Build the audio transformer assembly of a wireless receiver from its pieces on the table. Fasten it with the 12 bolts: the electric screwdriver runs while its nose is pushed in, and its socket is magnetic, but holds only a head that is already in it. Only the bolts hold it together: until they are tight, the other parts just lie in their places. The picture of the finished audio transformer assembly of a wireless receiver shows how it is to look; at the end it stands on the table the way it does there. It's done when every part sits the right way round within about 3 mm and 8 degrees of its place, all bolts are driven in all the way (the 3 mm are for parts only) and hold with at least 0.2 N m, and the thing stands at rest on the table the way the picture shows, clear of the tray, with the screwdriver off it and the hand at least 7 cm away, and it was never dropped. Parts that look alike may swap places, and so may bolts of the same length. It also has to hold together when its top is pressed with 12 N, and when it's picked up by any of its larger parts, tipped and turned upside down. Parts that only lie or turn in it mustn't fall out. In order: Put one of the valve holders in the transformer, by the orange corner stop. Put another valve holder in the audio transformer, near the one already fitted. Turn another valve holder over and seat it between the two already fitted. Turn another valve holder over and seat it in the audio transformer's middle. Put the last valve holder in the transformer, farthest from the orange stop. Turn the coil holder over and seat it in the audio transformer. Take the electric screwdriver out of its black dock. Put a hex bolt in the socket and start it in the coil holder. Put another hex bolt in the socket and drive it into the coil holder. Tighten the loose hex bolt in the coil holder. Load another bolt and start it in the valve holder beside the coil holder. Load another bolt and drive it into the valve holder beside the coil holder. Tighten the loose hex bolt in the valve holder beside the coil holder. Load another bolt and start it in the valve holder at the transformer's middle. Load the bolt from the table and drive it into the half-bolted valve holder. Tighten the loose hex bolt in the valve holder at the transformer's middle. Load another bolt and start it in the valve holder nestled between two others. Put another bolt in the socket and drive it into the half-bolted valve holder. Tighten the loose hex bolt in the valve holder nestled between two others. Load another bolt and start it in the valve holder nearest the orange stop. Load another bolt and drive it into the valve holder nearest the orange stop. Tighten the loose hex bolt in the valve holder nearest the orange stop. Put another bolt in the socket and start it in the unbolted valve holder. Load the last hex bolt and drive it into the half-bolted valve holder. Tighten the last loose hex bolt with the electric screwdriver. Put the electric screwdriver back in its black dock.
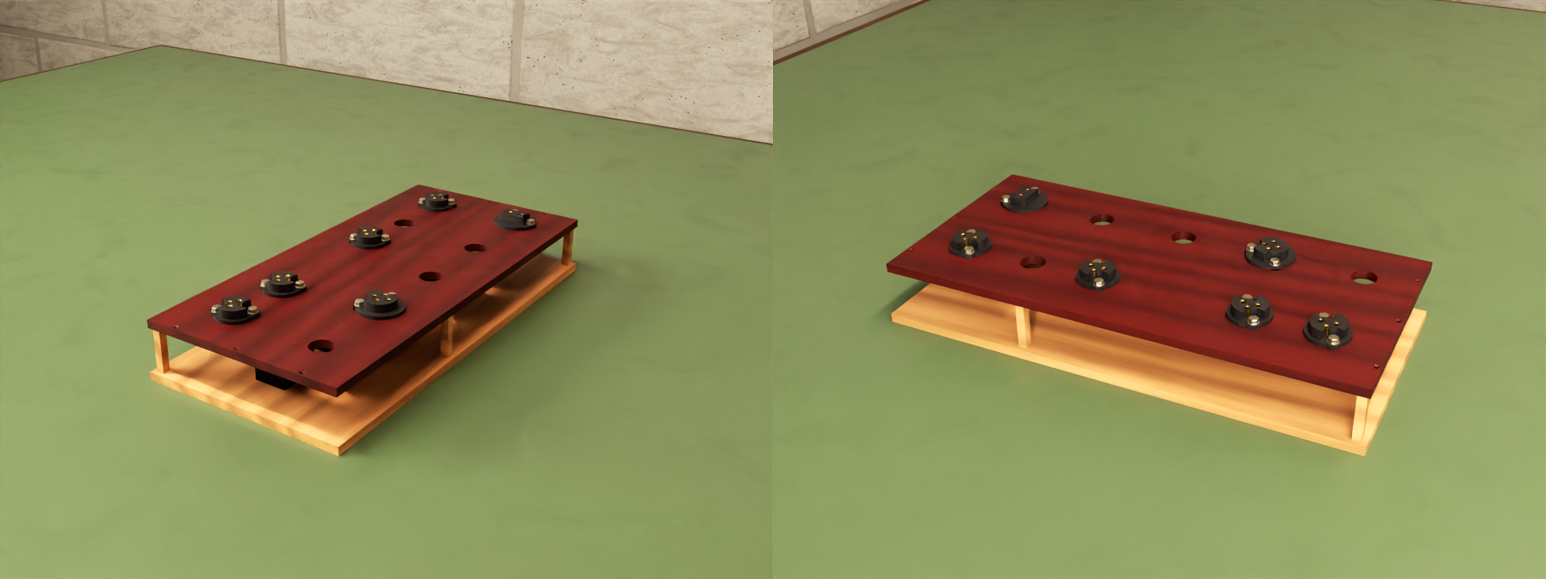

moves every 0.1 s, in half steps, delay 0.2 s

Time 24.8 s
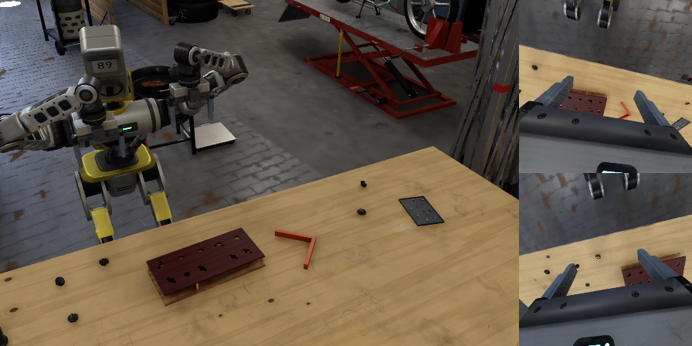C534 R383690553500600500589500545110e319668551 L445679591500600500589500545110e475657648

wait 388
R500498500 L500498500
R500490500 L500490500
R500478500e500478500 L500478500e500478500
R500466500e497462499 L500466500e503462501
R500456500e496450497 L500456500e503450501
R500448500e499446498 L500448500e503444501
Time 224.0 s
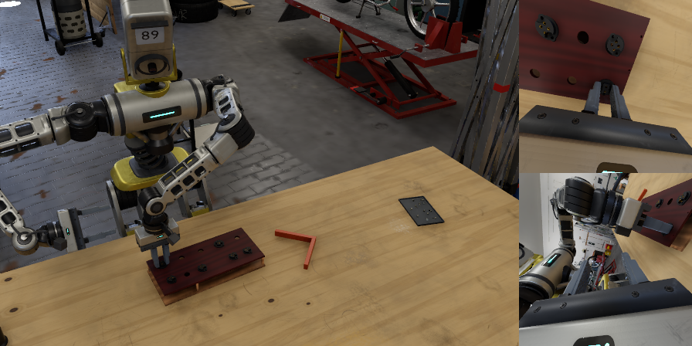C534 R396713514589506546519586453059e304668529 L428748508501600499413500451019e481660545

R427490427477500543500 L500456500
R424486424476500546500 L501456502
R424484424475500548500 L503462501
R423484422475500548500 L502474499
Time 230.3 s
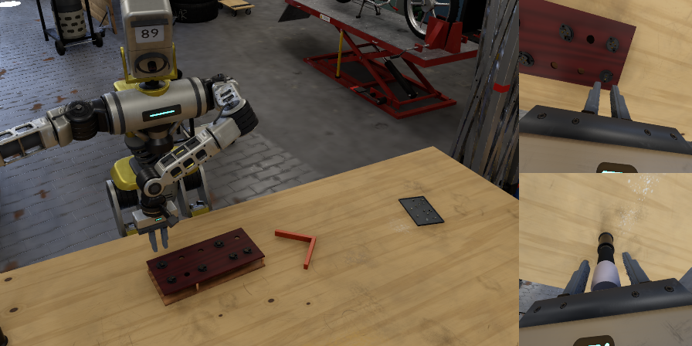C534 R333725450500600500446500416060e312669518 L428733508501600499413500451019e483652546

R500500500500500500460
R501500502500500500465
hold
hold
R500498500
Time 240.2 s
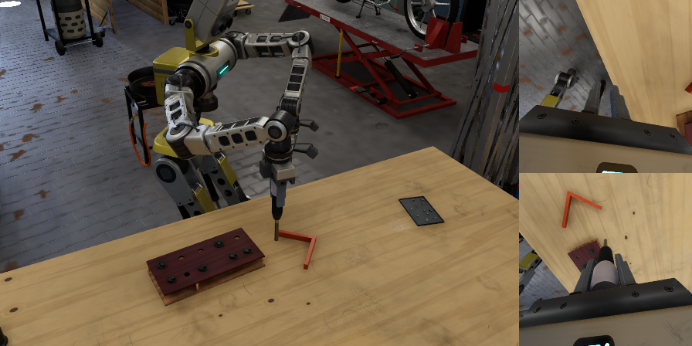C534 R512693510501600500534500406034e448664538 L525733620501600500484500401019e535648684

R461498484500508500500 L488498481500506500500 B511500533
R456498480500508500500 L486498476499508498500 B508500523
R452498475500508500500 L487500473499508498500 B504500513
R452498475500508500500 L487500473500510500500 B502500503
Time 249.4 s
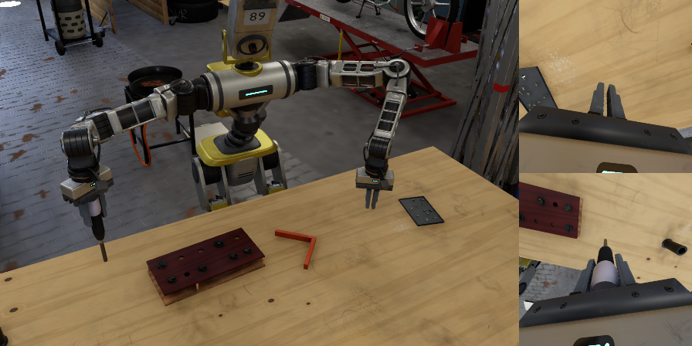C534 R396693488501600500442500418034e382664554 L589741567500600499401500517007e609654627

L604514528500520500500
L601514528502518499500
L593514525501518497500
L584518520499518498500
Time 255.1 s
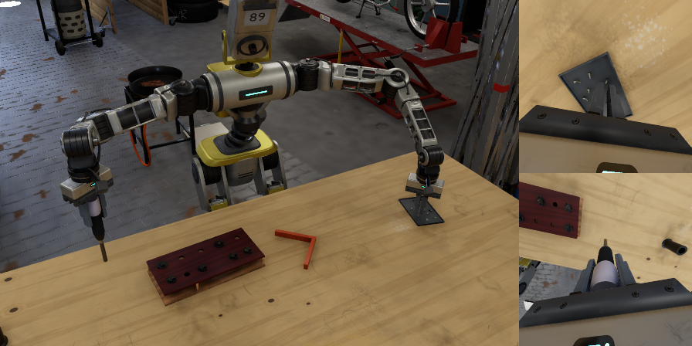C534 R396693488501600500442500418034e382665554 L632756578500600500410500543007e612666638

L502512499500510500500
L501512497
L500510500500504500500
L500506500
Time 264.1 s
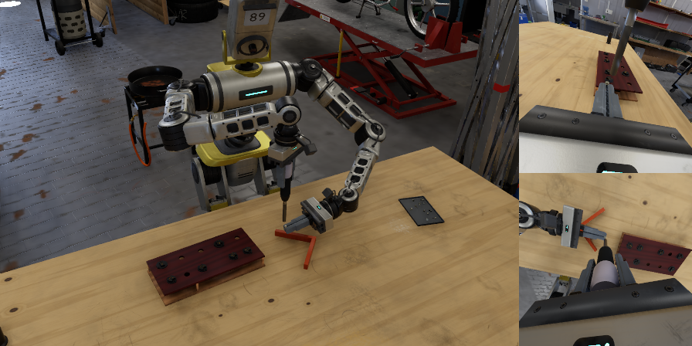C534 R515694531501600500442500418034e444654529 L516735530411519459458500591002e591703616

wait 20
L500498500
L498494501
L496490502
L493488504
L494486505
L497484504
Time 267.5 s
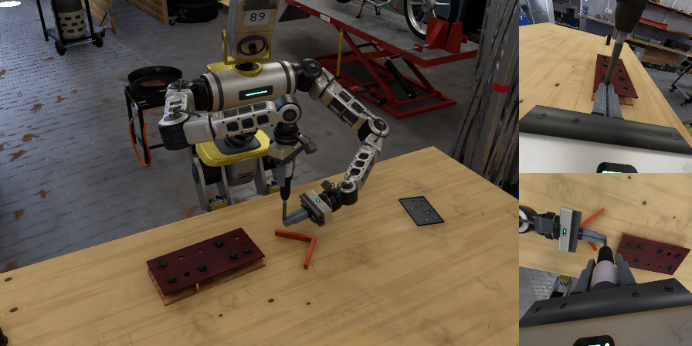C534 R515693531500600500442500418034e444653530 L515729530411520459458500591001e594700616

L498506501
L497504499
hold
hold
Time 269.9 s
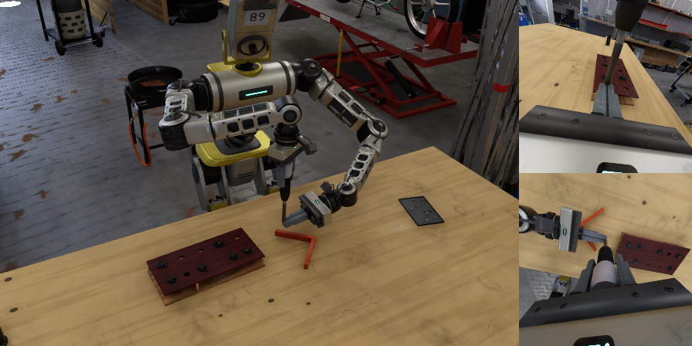C534 R515693531500600500442500418034e444653530 L514730530411519459458500591001e593701616

hold
hold
L503502501
L508500503
L516500505
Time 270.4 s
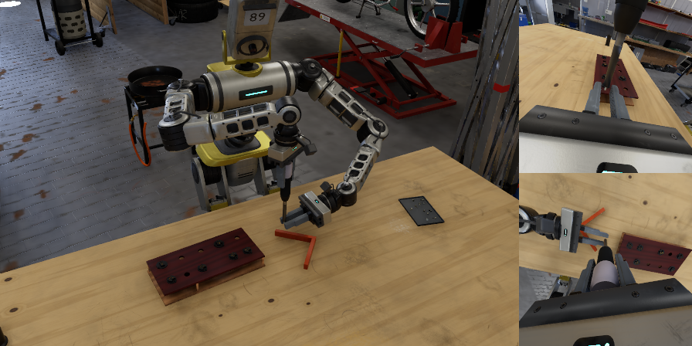C534 R515694531501600500442500418034e444654529 L514730530411519459458500591017e593701616

L528500511
R495498498 L545502518504500498500
R484500495 L562502525511498495500
R466502490 L578504530517496489491
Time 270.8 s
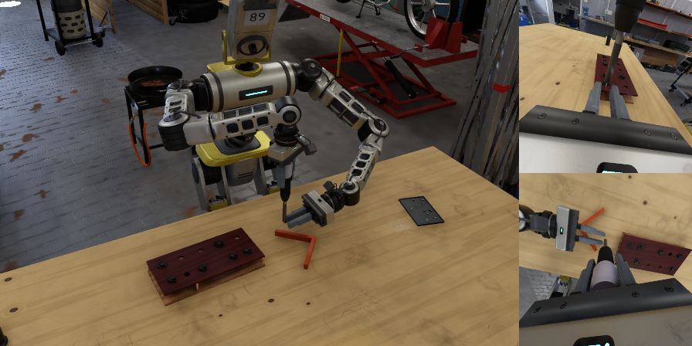C534 R515694531501600500442500418034e444654529 L517730531411519459458500591017e594701618

R447504484 L591508535523496484500e544440534
R429506480 L600512535530494480500
R414510476 L598516536534492478500
R404514474 L598520538536490478500
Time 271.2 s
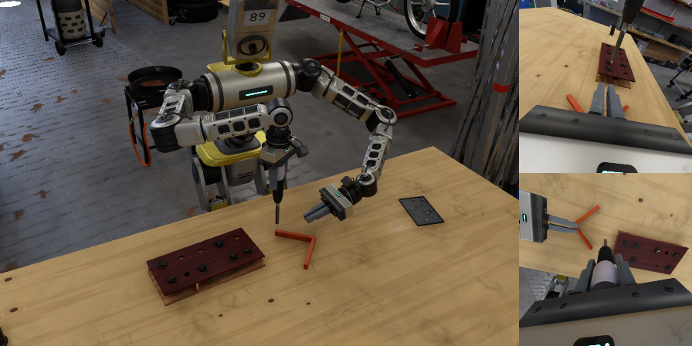C534 R508694529501600500442500418034e437654529 L534731538414531460455492589006e603692626

R402512473 L598520536537488475500
R402510473 L602522534537486475500
R402510473 L607522531534484474500
R400510474 L610520532532484475500
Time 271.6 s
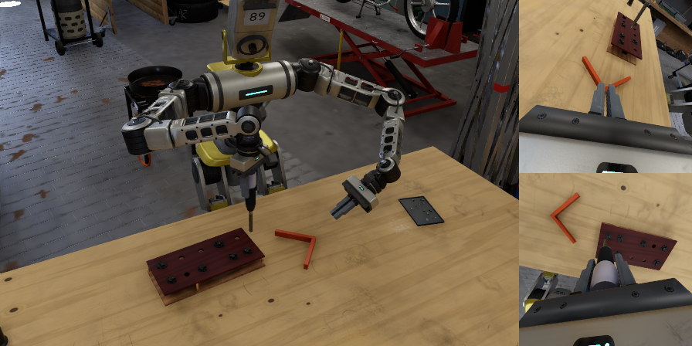C534 R488697523501600500442500418034e418658532 L556734546424555465446478581006e609680632

R399506477 L607516531531482473500e507462510
R397504478 L606514532531480473500
R398504475 L605512530529480472500
R402504473 L606514532528480470500
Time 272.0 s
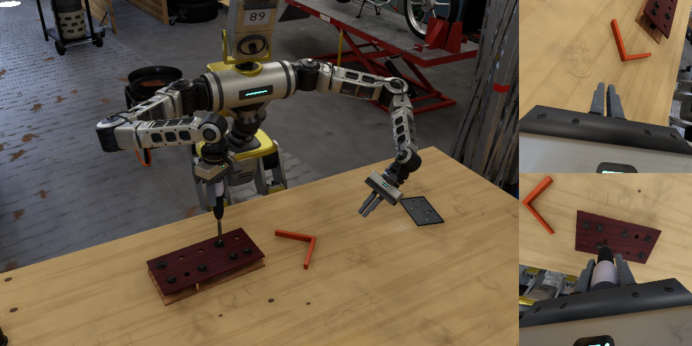C534 R466700517501600500442500418034e399660540 L579739553441576472431471567006e611672636

R402506473 L607514538526478471500
R404510474 L607516543526476471500
R412514477 L608516542525476470500e502482499
R428520478e472504534 L608514537522478469500
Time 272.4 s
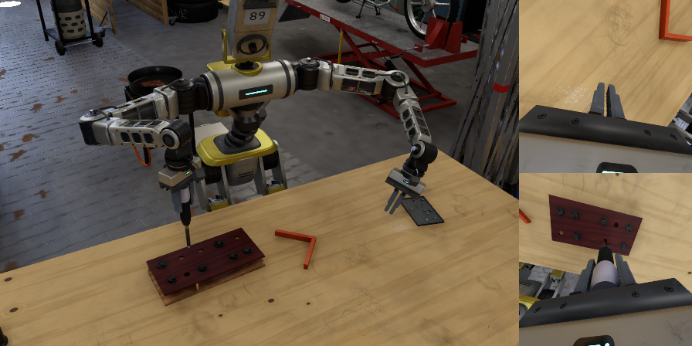C534 R444701512501600500443501418034e385661551 L602742561462591482416475548006e612667637

R446526482 L606516536518478469500
R465526488 L594520536515480472500
R481528494 L573530530513482478500
R494520496 L550532520509488482500
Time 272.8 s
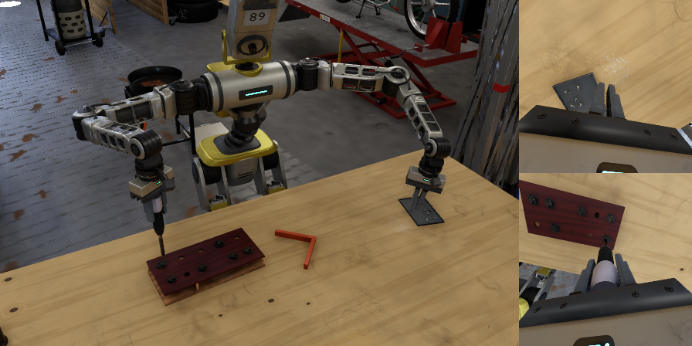C534 R428706507501600500442501418034e378662558 L626745570486599493405488529006e612663636

R499514498 L529534512505492488500
R502506499 L515532508
R500502500 L507526501
L499518498
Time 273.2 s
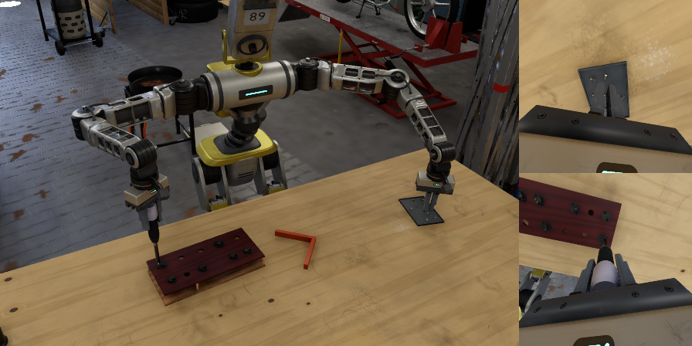C534 R426711506501600500442500418034e377663559 L638751575499600500402499519006e611666634

R500500500
L499502498
hold
L500500500
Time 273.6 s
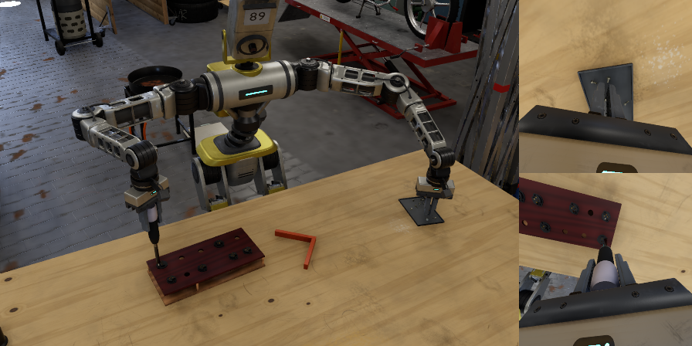C534 R426711506501600500442500418034e377663559 L638755575500600500402500518006e611668632

hold
hold
hold
hold
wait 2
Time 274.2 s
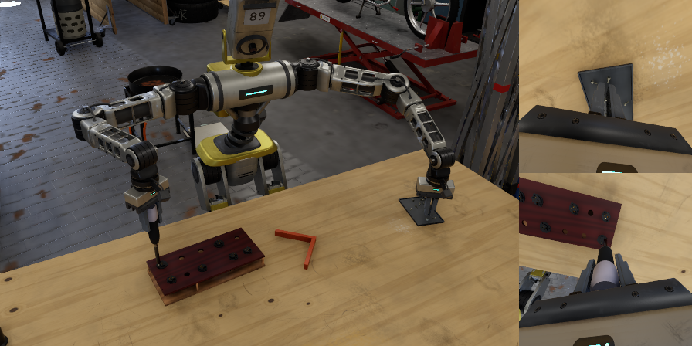C534 R426711506501600500442500418034e377663559 L638755575500600500402500518006e611668632

hold
hold
hold
hold
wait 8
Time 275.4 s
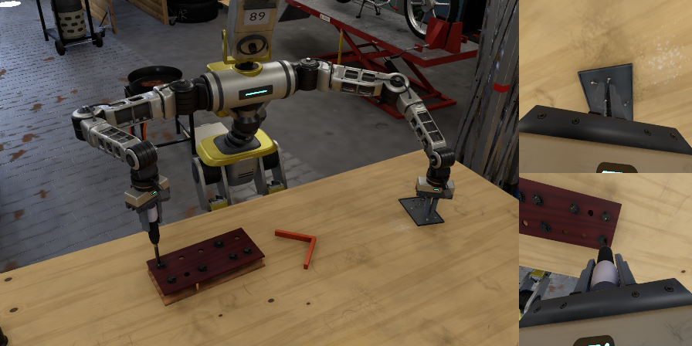C534 R426711506501600500442500418034e377663559 L638755575500600500402500518006e611668632

hold
hold
hold
hold
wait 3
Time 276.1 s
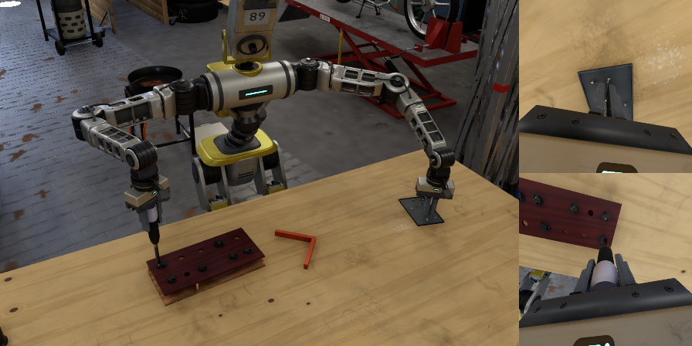C534 R426711506501600500442500418034e377663559 L638755575500600500402500518006e611668632

hold
hold
hold
hold
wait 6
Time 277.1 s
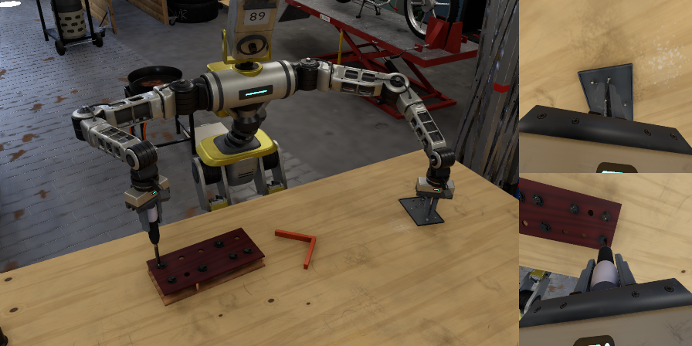C534 R426711506501600500442500418034e377663559 L638755575500600500402500518006e611668632

hold
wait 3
L500502500
L499504498500498500500
L496506497
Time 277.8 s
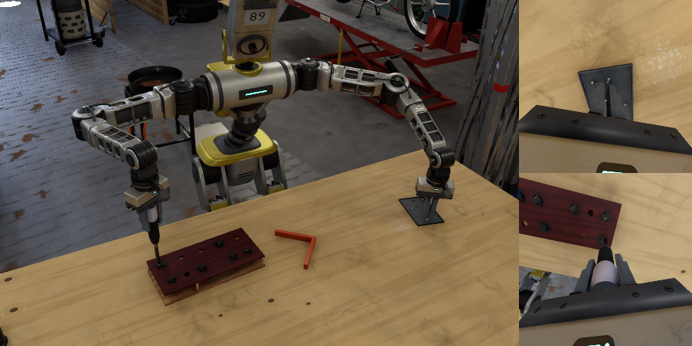C534 R426711506501600500442500418034e377663559 L638756575500600500402500518006e611668632

L496508497500498500500
R500500500 L496510497
R501500497 L496510497500498500500
R501500497 L497508499
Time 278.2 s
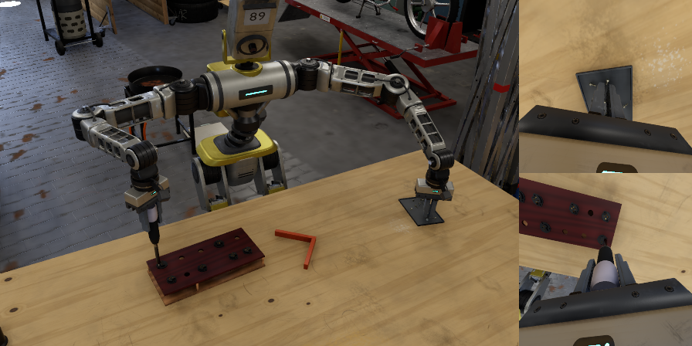C534 R426711506501600500442500418034e377663559 L638757574500600500401500517006e611668632

R499502498 L498508501
R499504498 L500508500
R500506500
R500508500
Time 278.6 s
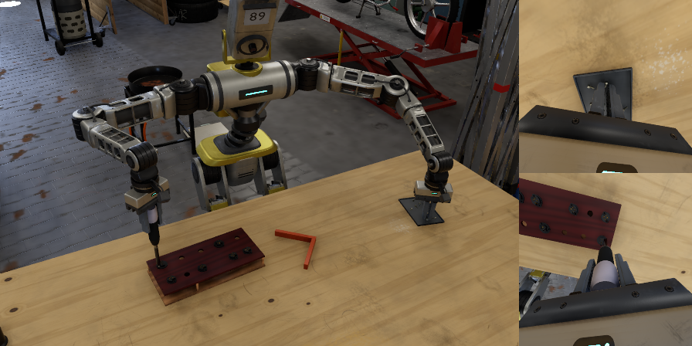C534 R426712505501600500442500418034e378663559 L637759574500600500401500516006e610669631

R500510500
R500508500
R501508502
R499510503
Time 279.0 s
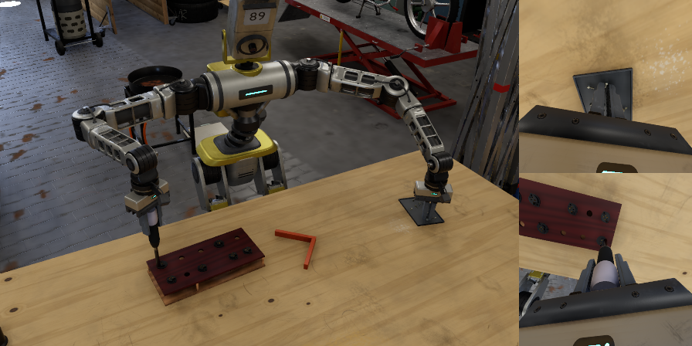C534 R426714505501600500442500418034e378663559 L637759574500600500401500516006e610669631

R499498498 L500500500
hold
hold
hold
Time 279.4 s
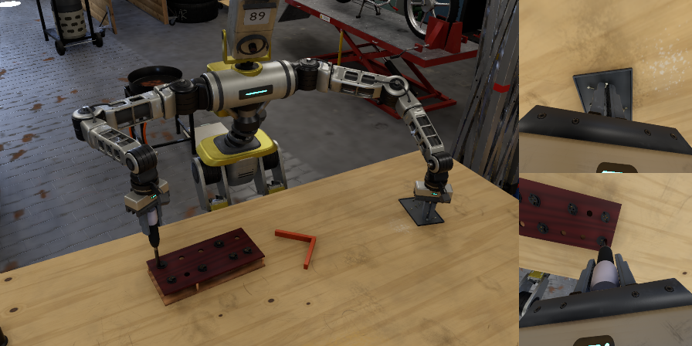C534 R425714505501600500442501418034e377663559 L637759574500600500401500516006e610669631

hold
R500500500
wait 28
L500500500500500500494
hold
hold
hold
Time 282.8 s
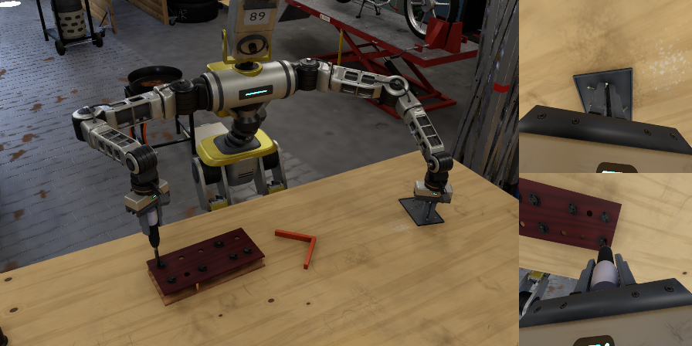C534 R426714505501600500442501418034e378663559 L637759574500600500401500516005e610669631

hold
R500504500 L500498500
R501508502 L499494498
R502512499 L498484496
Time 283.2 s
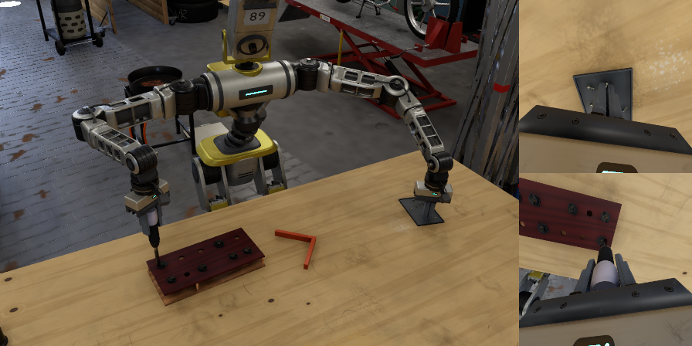C534 R426714505501600500442501418034e378663559 L637759574500600500401500516002e610669631

R500512500 L496472496499502503500
R500510500 L484464495498504505500
R500510500 L466458490496506509500
L447462484494512514500
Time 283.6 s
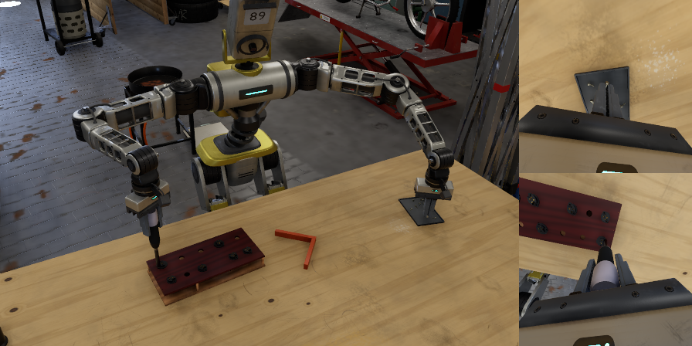C534 R426715505500600500442500418034e378663559 L637755573498600499401499517002e611668632

L431470474490516521500
L414480467486520525500
R500510500 L402488464482522527500
L396492463480522528500
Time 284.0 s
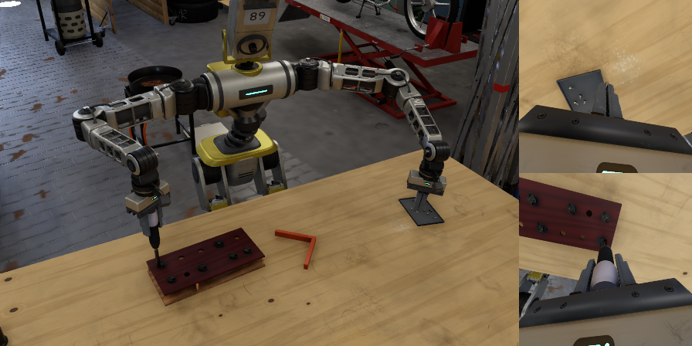C534 R426715505500600500442500418034e378663559 L624747569486599494404488527002e612665635

L395490461480522528500e499506494
L394486459480520528500
L394488459478520527500
R500504500 L395490461475520526500
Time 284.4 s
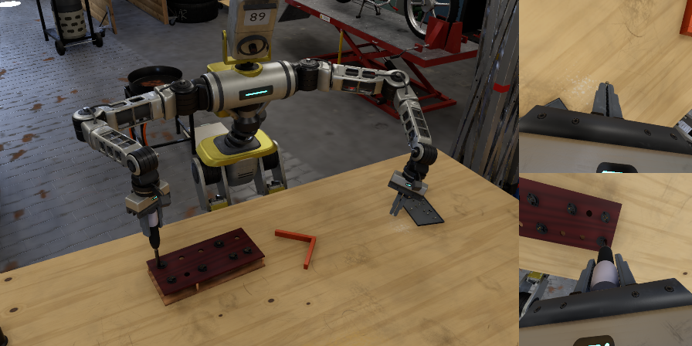C534 R426715505500600500442500418034e378664559 L602745561465592484414475545002e612666636

R499500498500496500500 L394488464475520526500
R499496498500492500500 L397488464474518524500
R501494497500490500500 L400490465473518522500
R501490497 L404492465471516523500
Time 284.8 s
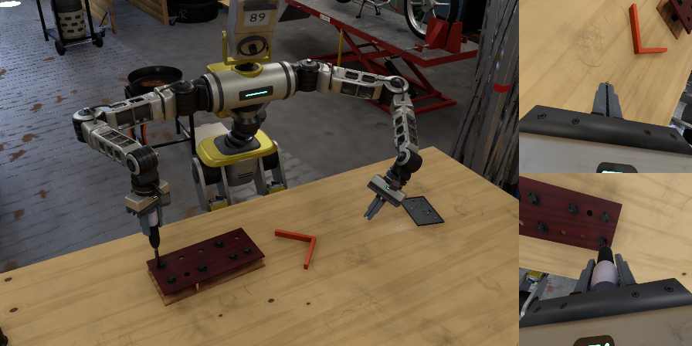C534 R426714505500600500444500417034e378664559 L578742552445580475428470562002e611671633

R502482499 L405490463471516523500e486534476
R500476500 L403488464470514524500
R498476501 L401486463469514522500
R498476501 L402488464469512522500
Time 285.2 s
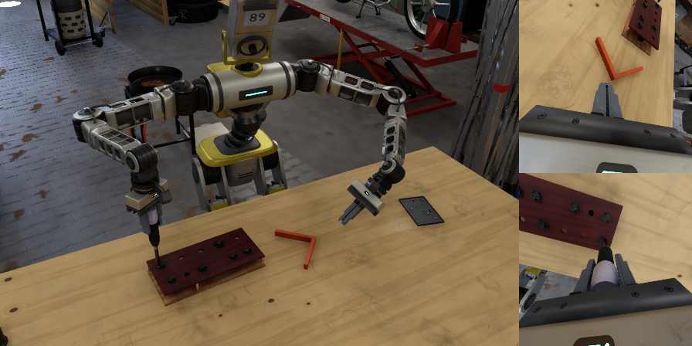C534 R426712505500600500447500415034e378664558 L557740544429563468441474577002e608678629

R500478500500504500500 L402486466468510521500
R500482500500508500500 L406486469468508521500
R500488500500508500500 L408484468468508521500
R500492500500506500500 L419486472471506519500
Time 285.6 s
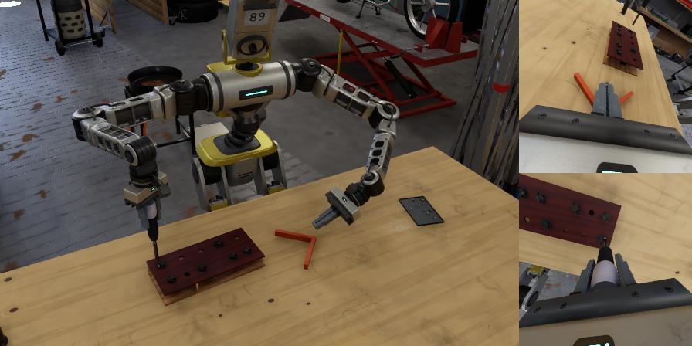C534 R426708505500600500445500416034e378663558 L536737536418542462452485587002e603689623

L433488478476504514500
L452492484481504512500e470530484
R501498502 L469496487488502508500
L483498493493500504500
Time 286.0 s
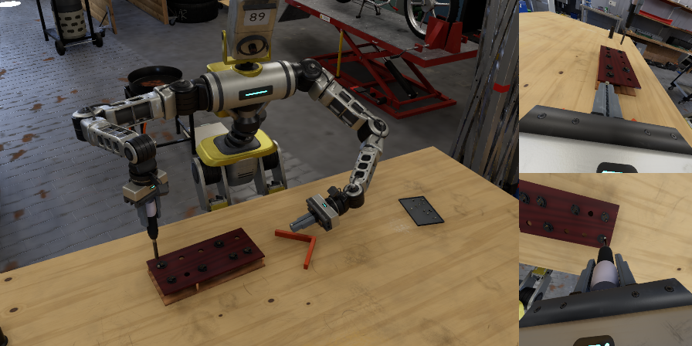C534 R425706505500600500442500418034e378663558 L521735531412525459457496590002e594701618

L495500498
hold
hold
hold
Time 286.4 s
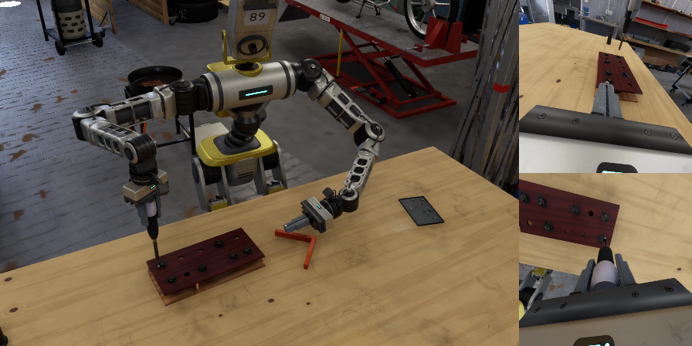C534 R426706505500600500442500418034e378663558 L516734529411519459458500591002e591704617

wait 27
R503498501
R512498505
R525494510
R543490514
R561486519
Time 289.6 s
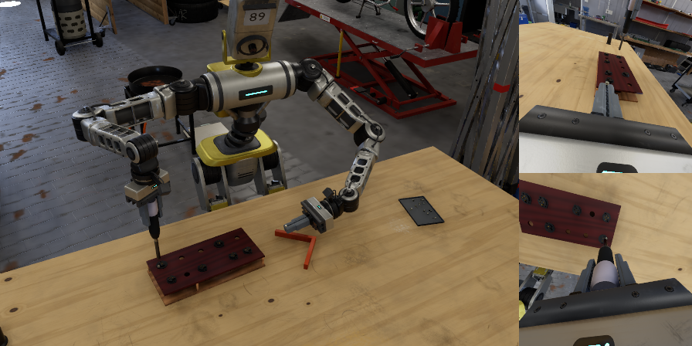C534 R427706506500600500442500418034e378663558 L516734529411519459458500591002e591704617

R581484522
R593484525
R596486526e548492453
R597488528
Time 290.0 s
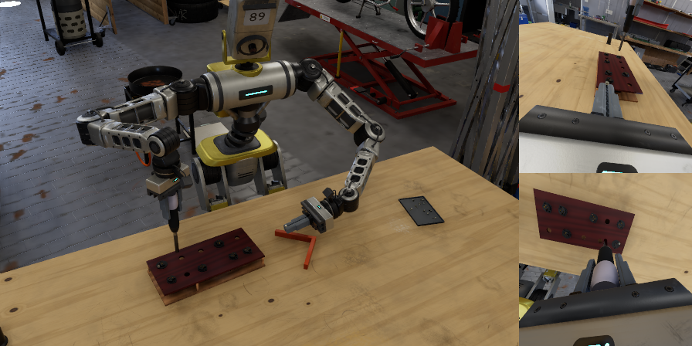C534 R439704509500600500442500418034e383663552 L516734529411519459458500591002e591704617

R599486528
R604482528
R606480528e578488454
R604482528 Le502504499
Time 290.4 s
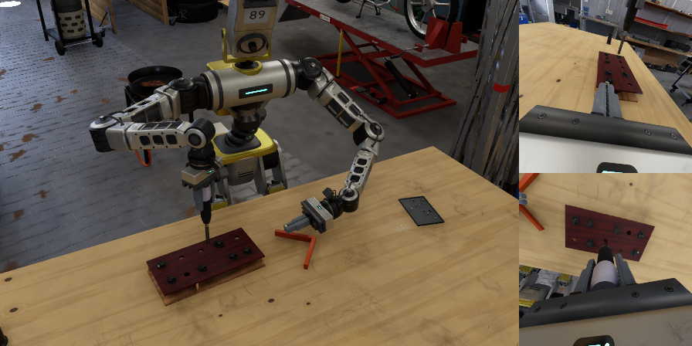C534 R463701516500600500442500418034e395662542 L516734529411519459458500591002e590704617

R601486528e586488466
R598486527
R598478527
R597480528e587466486
